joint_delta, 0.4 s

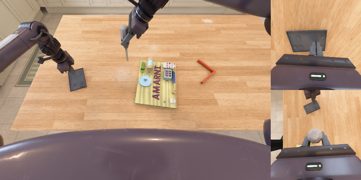R joints 104 22 -100 79 -54 30 69, 565 50 271, 0 57 -82, 100 0 0, 34. L joints 67 50 -74 65 -78 -12 24, 559 376 42, 5 -2 -100, 97 23 5, 2. Torso joints 708. Base. Head 0 62. Camera 122 2 640, 46 0 -89, 0 -100 0

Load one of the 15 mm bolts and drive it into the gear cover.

R501500500500500500500466 L431603519722672501340498 B500500500 E500499
